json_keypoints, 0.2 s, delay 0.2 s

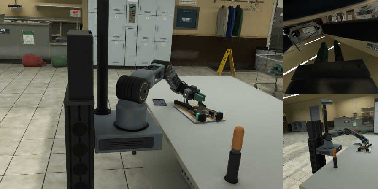R 539 329 79, 56 -82 -15, 83 56 2, 20. Base. Camera -151 -1150 567, 20 93 -29, 98 -20 5
{"arm": {"points": [471.9, 427.0, 97.7, 522.2, 317.9, 78.9, 555.2, 340.2, 79.6]}, "base": [0.0, 0.0, 0.000]}

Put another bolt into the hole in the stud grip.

{"arm": {"points": [446.7, 457.4, 146.2, 467.2, 349.6, 93.7, 504.9, 360.8, 100.5]}}
